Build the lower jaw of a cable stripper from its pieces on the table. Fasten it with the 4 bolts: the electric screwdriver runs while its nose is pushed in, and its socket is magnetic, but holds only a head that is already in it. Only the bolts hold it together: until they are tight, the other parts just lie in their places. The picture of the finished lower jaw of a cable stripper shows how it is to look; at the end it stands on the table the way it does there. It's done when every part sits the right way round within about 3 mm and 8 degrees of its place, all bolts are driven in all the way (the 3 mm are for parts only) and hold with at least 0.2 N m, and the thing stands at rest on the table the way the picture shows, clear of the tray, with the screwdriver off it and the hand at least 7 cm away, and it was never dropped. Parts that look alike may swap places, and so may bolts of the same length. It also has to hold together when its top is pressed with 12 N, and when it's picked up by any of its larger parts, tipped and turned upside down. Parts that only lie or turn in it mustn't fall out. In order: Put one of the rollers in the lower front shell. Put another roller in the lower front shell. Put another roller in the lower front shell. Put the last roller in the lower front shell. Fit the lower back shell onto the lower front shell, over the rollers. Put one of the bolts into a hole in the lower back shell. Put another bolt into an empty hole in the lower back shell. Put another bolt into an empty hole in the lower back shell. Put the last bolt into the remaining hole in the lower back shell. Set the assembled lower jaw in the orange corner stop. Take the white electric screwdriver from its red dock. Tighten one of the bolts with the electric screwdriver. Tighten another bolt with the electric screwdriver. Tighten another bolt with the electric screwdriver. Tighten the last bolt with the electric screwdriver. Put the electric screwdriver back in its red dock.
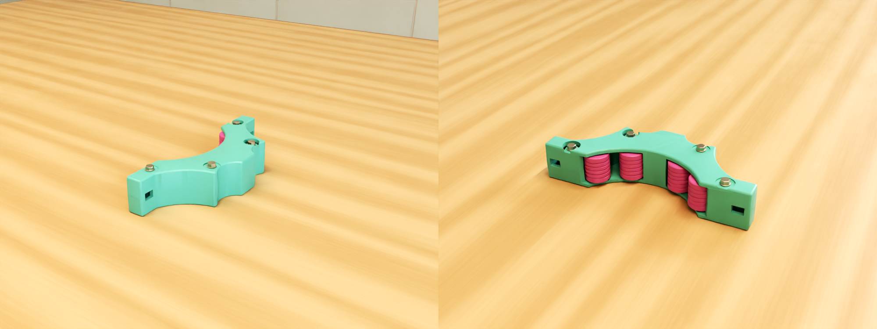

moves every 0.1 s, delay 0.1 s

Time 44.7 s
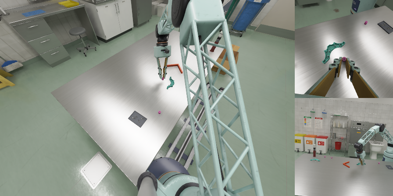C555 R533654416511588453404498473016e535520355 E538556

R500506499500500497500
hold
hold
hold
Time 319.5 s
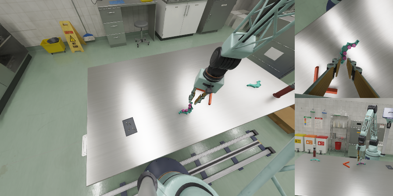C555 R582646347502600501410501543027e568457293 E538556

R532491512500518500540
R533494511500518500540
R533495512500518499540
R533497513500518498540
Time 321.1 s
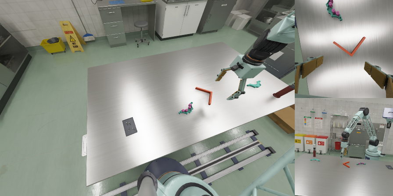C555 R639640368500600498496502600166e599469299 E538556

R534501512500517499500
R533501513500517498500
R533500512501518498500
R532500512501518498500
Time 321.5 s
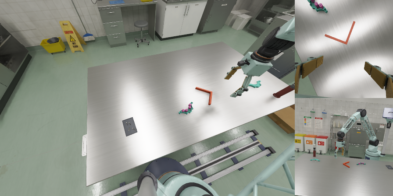C555 R654640373499600498523502597166e607475302 E538556

R534500512501517499500
R534501512501517499500
R534502512501517498500
R533502511501517498500
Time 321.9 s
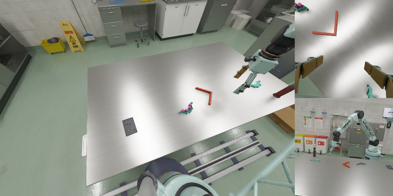C555 R668640378499600499548502587166e615481304 E538556

R533501511501518499500
R534502511500518499500
R534502512500517498500
R533503513501517498500
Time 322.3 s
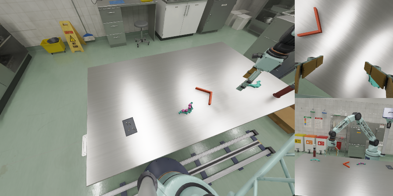C555 R681640383498600499568502573166e623489307 E538556

R532503512501517499500
R531505511501516499500
R527506510501514498500
R521506508501512498500
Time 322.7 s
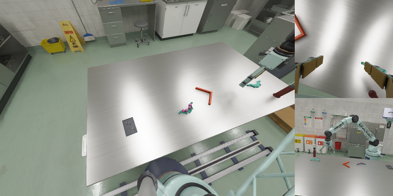C555 R697641388498600499586502550166e632499311 E538556

R516508506501510498500
R510508504501507499500
R504508502501504499500
R502504501
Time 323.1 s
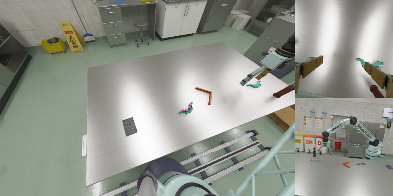C555 R705644391498600499593502536166e636505313 E538556

hold
hold
hold
hold
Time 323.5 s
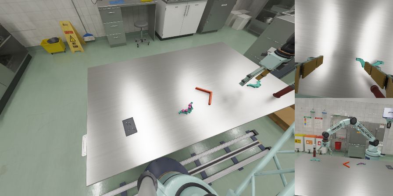C555 R705645391499600500594501535166e636505313 E538556

B504496500
R500500500500501500500 B515489501
R501501499 B529482501
B540474501
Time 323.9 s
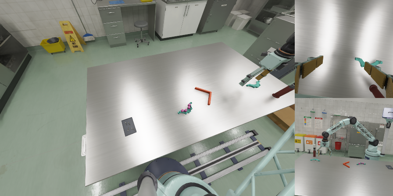C555 R705645391500600500594500534166e636505313 E538556

B545469501
B546469501
B542473502
B533478502
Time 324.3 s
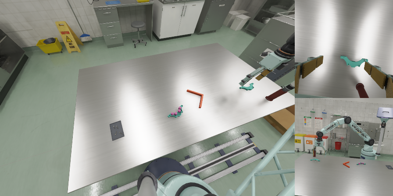C555 R705645391500600500594500534166e636505313 E538556

B521485501
hold
hold
hold
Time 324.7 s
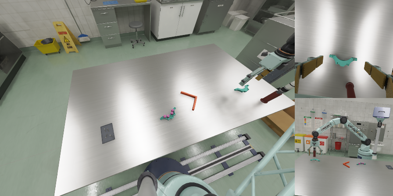C555 R705646391499600500594501534166e636505313 E538556

hold
hold
hold
hold
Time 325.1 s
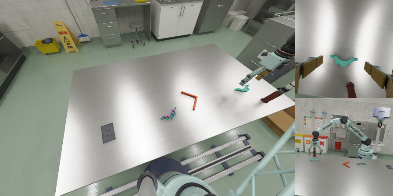C555 R705645391499600500594501534166e636505313 E538556

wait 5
R500501500
R500504500
R501509501
R501513501
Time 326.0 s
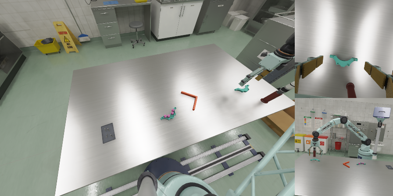C555 R705647391499600500594501534166e636505313 E538556

R501514501
R500511501
R500509501
R500505500
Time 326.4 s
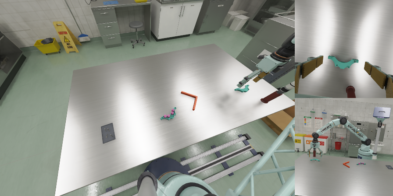C555 R705652392499600500594501534166e638508315 E538556

hold
hold
hold
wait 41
R500503499
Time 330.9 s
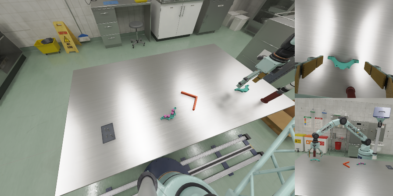C555 R705653392499600500594501534166e638509315 E538556

R499507499
R499512499
R499514499
R499514499
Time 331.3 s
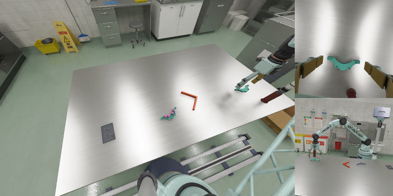C555 R705656391499600500594501534166e638510315 E538556

R499513500
R500511500
R500508500
R500504500
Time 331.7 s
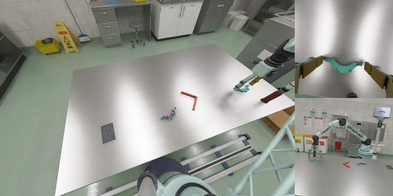C555 R705662391499600500594501534166e639512317 E538556

hold
R500500500500500500460
R500500500500500500460
R501500500500500500460
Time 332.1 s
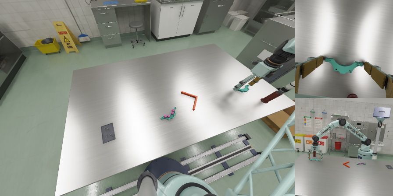C555 R705662391499600500594501534165e639513317 E538556

R500500500500500500460
R500500500500500500490
R500500500500500500490
R500500500500500500490
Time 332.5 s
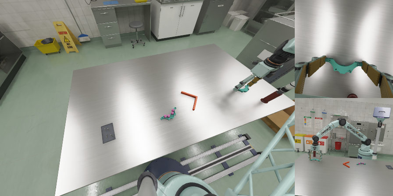C555 R705662391499600500594501534148e640513317 E538556

R500500500
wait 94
R500498500
R500492500500499500500
R500485499500498500500
R501481495500494500500
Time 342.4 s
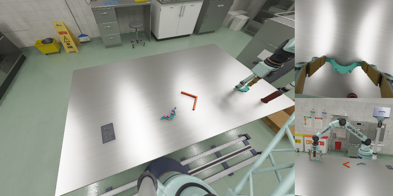C555 R705661391499600500594501535148e639512316 E538556

R502481490499490500500
R502479484499487500500
R501479482499487501500
R501482484500489501500
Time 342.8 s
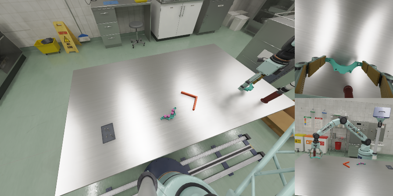C555 R706653387500600500588500548148e638506312 E538556

R501486487499491501500
R502491490499493500500
R501493493499496500500
hold
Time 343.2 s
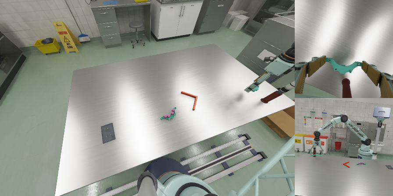C555 R706646381500600500580500560148e637500307 E538556

hold
hold
R500500500500499500500
hold
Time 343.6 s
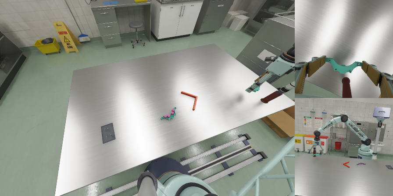C555 R706645380500600499579501561148e637499307 E538556

hold
hold
B499501500
B495504500
B489508500
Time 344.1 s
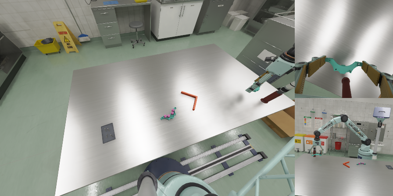C555 R706645380500600499579501562148e637499307 E538556

B483511500
B478514500
B473518500
B468522500
